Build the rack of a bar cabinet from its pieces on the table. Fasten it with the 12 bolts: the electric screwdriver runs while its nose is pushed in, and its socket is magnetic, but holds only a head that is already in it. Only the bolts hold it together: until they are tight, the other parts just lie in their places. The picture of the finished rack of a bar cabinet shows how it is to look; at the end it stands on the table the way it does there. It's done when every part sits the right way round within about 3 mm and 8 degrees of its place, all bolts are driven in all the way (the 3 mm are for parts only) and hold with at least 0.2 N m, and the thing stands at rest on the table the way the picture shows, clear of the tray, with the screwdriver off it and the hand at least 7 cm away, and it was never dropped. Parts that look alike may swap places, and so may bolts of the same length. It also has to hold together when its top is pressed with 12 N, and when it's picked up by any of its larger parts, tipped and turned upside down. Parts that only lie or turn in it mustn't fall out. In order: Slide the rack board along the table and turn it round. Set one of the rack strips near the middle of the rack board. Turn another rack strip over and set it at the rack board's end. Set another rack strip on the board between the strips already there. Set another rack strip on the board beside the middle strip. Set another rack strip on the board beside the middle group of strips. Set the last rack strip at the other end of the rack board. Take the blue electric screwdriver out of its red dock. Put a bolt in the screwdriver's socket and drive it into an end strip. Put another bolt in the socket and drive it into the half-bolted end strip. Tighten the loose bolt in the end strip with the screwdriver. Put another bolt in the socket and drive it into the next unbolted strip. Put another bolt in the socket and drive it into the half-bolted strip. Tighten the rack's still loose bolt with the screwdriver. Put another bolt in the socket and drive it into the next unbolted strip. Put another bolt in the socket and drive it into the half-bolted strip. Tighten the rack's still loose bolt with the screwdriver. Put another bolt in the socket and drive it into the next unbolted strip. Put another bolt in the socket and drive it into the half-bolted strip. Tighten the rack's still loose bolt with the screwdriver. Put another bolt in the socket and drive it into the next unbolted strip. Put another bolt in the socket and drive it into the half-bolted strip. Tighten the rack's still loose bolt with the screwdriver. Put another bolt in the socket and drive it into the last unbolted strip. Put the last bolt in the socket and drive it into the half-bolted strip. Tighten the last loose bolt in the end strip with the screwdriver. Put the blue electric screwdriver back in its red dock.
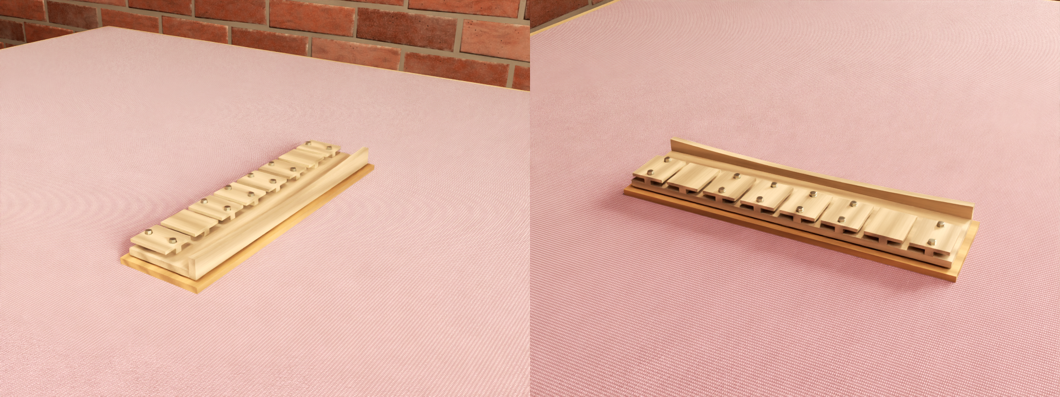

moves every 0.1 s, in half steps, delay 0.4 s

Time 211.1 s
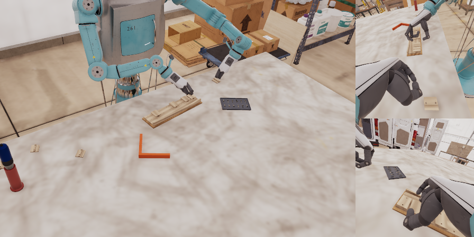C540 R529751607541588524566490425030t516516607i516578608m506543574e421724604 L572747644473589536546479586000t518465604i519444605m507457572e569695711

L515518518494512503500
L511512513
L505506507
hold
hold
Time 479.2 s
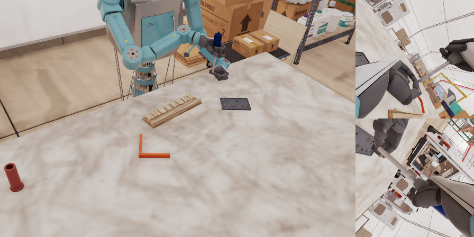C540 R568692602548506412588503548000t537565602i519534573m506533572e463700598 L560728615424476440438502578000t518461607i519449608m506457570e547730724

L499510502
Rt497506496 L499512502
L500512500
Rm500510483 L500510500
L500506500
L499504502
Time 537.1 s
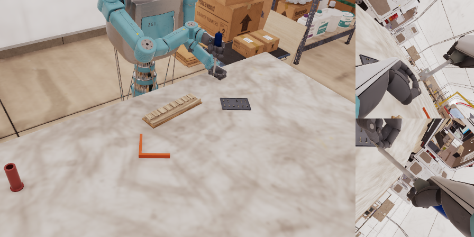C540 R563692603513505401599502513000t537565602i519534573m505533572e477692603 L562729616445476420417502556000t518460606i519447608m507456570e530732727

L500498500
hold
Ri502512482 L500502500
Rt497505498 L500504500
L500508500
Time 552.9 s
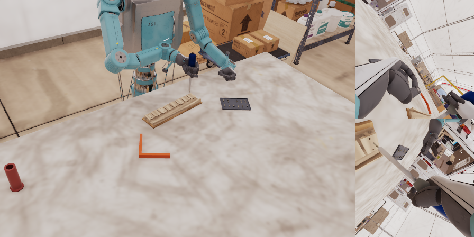C540 R537718597526506404596503526000t537566602i519534573m505533572e446702592 L574736626426476437435502576000t517458606i520449607m507455563e550729727

R500504500
R497504501
hold
hold
R500502500
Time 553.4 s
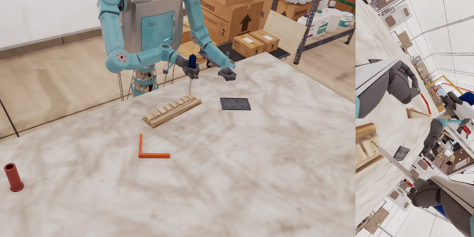C540 R537720597526505404596503526000t537566602i519534573m505533572e447702593 L574736626426476437435502576000t517458606i520449607m507455563e550729727

hold
R500502500t497504498
hold
hold
hold
hold
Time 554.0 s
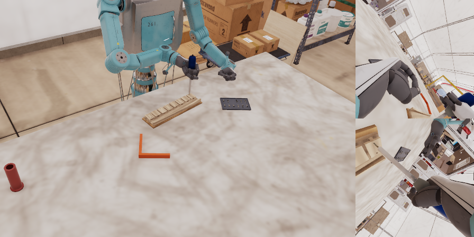C540 R537721597526505404596503526000t537566602i519534573m505533572e446703593 L574736626426476437435502576000t517458606i520449607m507455563e550729727

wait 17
Ri502512481
hold
hold
hold
hold
hold
hold
hold
Ri503512481
hold
hold
hold
hold
hold
hold
hold
hold
hold
hold
hold
Rt498504497
hold
hold
hold
hold
hold
hold
Ri503512482
Rt497504499
hold
hold
hold
hold
hold
hold
Rt497505497
hold
hold
hold
Ri502512482
hold
hold
hold
hold
hold
hold
hold
R499500502
R499502502
R501504503
R501504503
R499502502
Rt498505497
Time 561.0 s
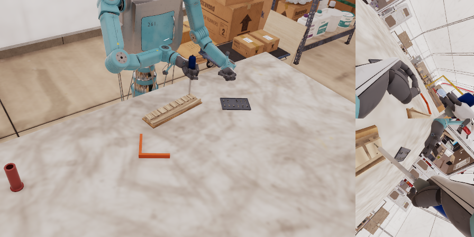C540 R537721598526505404596503526000t537565602i519534573m505533572e446703593 L574736626426476437435502576000t517458606i520449607m507455563e550729727

R500500500
R500502500
hold
R500502500
R500502500t497505497
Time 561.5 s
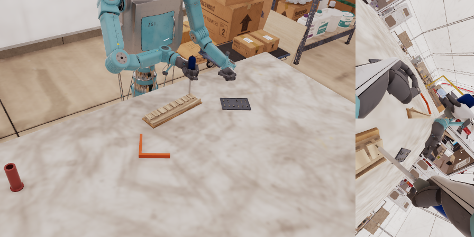C540 R537722598526505404596503526000t537565602i519534573m505533572e446703593 L574736626426476437435502576000t517458606i520449607m507455563e550729727

R500502500
R500502500
R500504500m501510483
R500506500
R498508499
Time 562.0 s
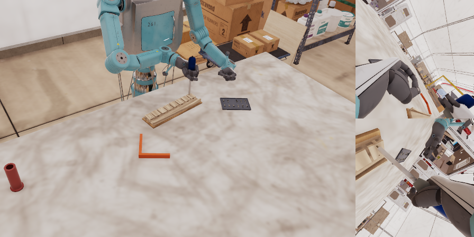C540 R537723598526505404596503526000t537565602i519534573m505533572e446703593 L573736626426476437435502576000t517458606i520449607m507455563e550729727

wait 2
R499508502
hold
Ri503512482m500510483
R500506500500500500500
hold
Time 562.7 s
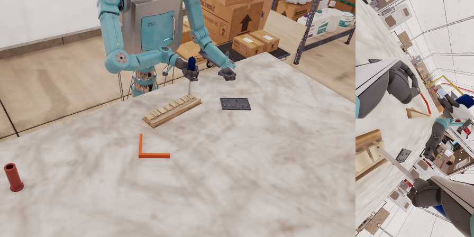C540 R537724597526506404596503526000t537565602i519534573m506533572e446704593 L573736626426476437435502576000t517458606i520449607m507455563e550729727

hold
R499506502
hold
hold
hold
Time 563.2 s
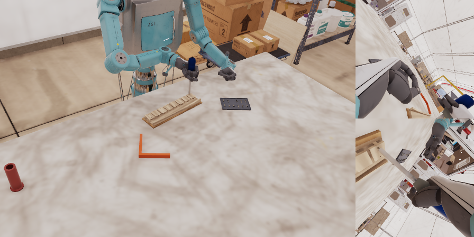C540 R537724597526506404596503527000t537565602i519534573m505533572e446704594 L573736626426476437435502576000t517458606i520449607m507455563e550729727

R499504502
R499502502
R500500500
R500500500
R499500502
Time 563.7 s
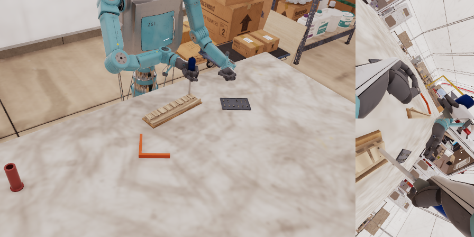C540 R537724598526506404596503527000t537565602i519534573m505533572e446704594 L573736626426476437435502576000t517458606i520449607m507455563e550729727

hold
hold
hold
hold
hold
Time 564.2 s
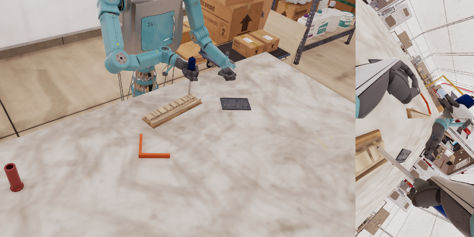C540 R537724598526506404596503526000t537565602i519534573m505533572e446704593 L573736626426476437435502576000t517458606i520449607m507455563e550729727

hold
hold
Rm501510483
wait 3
Rt497504498
hold
hold
L501500498499502497500t503487491i502513491m500500501
Rm500510483 L504500497499504493500t502493495i501506495m500501504
L506500494501506487500t501502499i500497499m500500506
R502500501t497502499 L509500489499510477500t501508500i499492500m499499507
R503500502501500503500 L512500482497516469500t501508501i499492501m499500506
R508500502499500506500 L515500476495520460500t500506501m500501505
R514500503496500511500t498501500 L516500475496522454500
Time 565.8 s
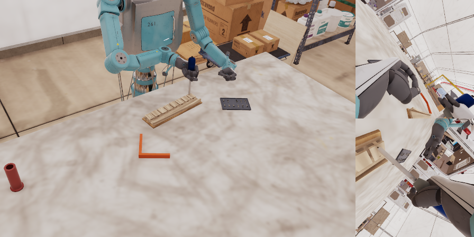C540 R537724598526506404596503526000t537565602i519534573m506533572e446704594 L574736626425477438436503577000t517458606i520449607m507456564e551729726

R519500506496500516500 L515500476494522453500
R523502508496500520500 L514500476494524453500m500500501
R527502508495500525500e541486504 L514500476494524453500
R532504509494500527500 L513500477493524455500
R534506509493500528500 L512502479493524455500
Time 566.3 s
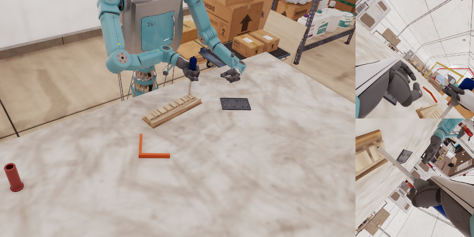C540 R538723598526506404596508526000t537564602i519534573m505533572e448703594 L576737622413501450452523585002t518465606i519441608m506456573e562724717

R534508509493500528500 L509504480491526454500
R531508510494500527500 L509506480491526454500
R526508510495500525500 L508508482493526455500
R523506508495500522500t498502499 L505510482493526455500
R518502508497500517500 L505512482490528456500
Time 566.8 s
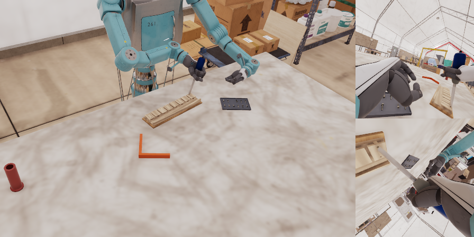C540 R546724600525506403592531525000t537564603i520534573m505533572e458700596 L580739616412535469485543589002t518466606i519441608m506456574e574714702

R510496503500500509500 L505512482492528457500
R498490499502500501500 L504512484492528457500
R489486496505500491500 L503514483493528455500
R481482494508500482500 L503514483495528456500
R474482493507500474500e466502479 L503514483495530456500
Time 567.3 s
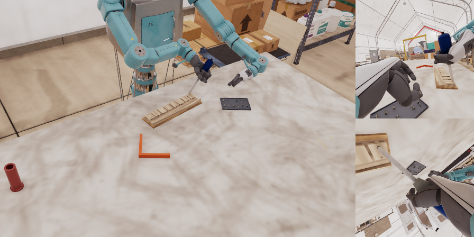C540 R553726602524505403583551523000t537564603i520534573m505533572e468698600 L582743612428567484526548584002t518466606i519441608m506456574e580702687

R470482492507500472500 L503514486495530456500
R466484491509500471500 L503516486496530457500
R464488491510500469500 L502516485497528460500
R465490490509500468500 L500514484498528462500
R466494491508500470500 L502514488499524465500
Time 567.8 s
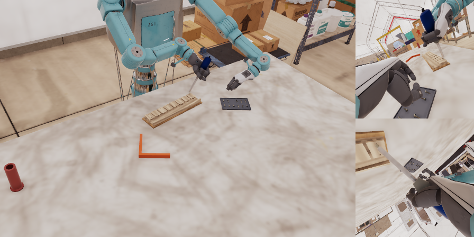C540 R549723601524506403588541524000t537564602i520534573m505533572e463698597 L584747608457590495564534569002t518466606i519441608m506456574e580691676

R473496492506500476500 L502510492501518473500
R478498495505500482500 L501508494501512482500
R484498496504502489500
R492498498504500493500 L501502498499502497500
R497498501502500497500e500496496
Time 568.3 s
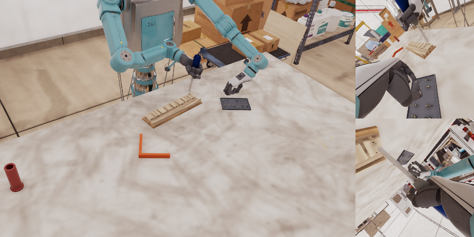C540 R540720599526506404595513526000t537564602i520534573m506533572e451701593 L586752605491600500587508549002t518466606i519441608m506456574e578689671

L500500500
R500498500
hold
hold
hold
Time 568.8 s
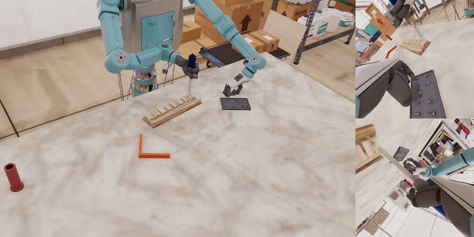C540 R537720598527506404596503527000t537564602i520534573m506533572e446702593 L587753604500600500590500544002t518466606i519441608m506456574e577689670

Ri502512482
hold
hold
hold
hold
hold
hold
hold
hold
hold
hold
Rm500510484
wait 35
Rm501511484
hold
hold
hold
hold
hold
hold
hold
hold
Rm500510484
hold
hold
hold
hold
hold
hold
hold
hold
hold
hold
hold
Rm500510484
hold
hold
hold
hold
hold
hold
hold
hold
hold
hold
hold
hold
hold
hold
Ri503513482
hold
hold
hold
hold
hold
hold
hold
hold
Ri502513482
hold
hold
hold
hold
L499502502
L496508503
L494516503
L491526504500498500500
L492532507
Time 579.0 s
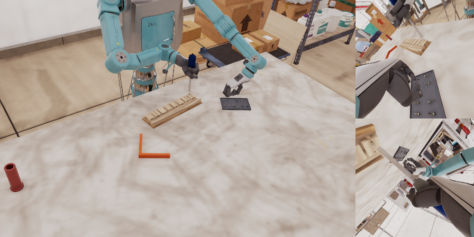C540 R537720598526506404596503527000t537564602i519534573m505533572e446702592 L587753604500600500590500544002t518466606i519441608m506456574e577689670

L493534508500498500500
L494530506
L495522504
L498516503
L499512502
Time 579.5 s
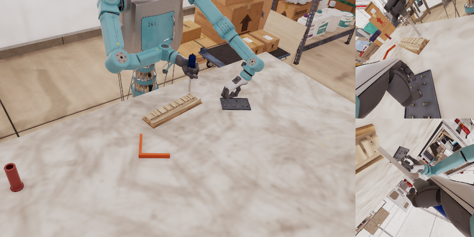C540 R537720598526506404596503527000t537564602i519534573m505533572e446702592 L585758605500600500589500545002t518466606i519441608m506456574e576692671

L500508500
L501504498
L503502499
L502502501
R500500500m500510483 Li499499500
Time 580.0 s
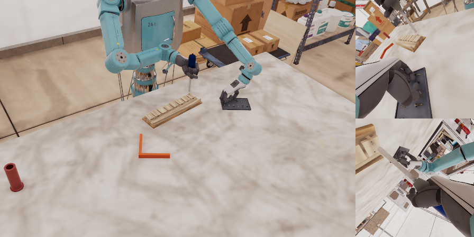C540 R537720598526506404596503527000t537564602i519534573m505533572e446702592 L584764606500600500589500545002t518466606i519441608m506456574e574693670

hold
hold
hold
Li499500501
Lt500497500i500502501
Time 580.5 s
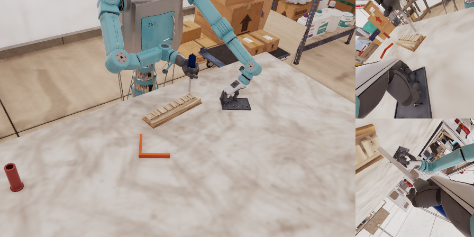C540 R537720598526506404596503527000t537564602i519534573m505533572e446702592 L585764606500600500589500545002t518466606i519441607m506456574e573692669

Lt500496500i500504501
Lt500496500i501505500
Li501505500
Li501505500
Lt500499500i500504500
Lt500497500
Lt500500499i499500500
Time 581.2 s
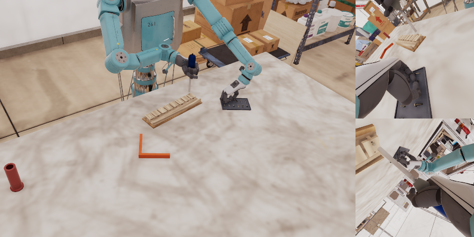C540 R537720598526506404596503527000t537564602i519534573m505533572e446702592 L585764606500600500589500545000t518462606i519444608m506456574e573692669

Lt500498498i500502499m500500498
Lm500500497
Lt501497499i501503499m500500497
Ri503513483 Lt500498499m500500497
L500500500i500502499m500500497
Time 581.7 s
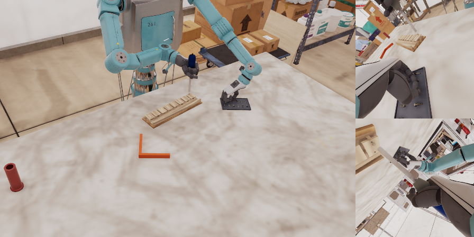C540 R537720598526506404596503527000t537564602i519534573m505533572e446702592 L585764606500600500589500545000t518461607i519448608m506456574e573692669

L500496500m500500497
L500490500
L500484500t500499500
L502484501i500501499
L499486502m500500501
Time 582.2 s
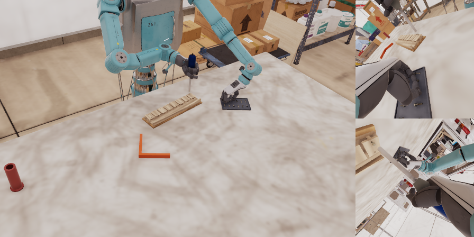C540 R537720598526506404596503527000t537564602i520534573m505533572e446702592 L585764606500600500589500545000t518461606i520448608m507456570e574692669

L499490502
hold
hold
Lm500500501
hold
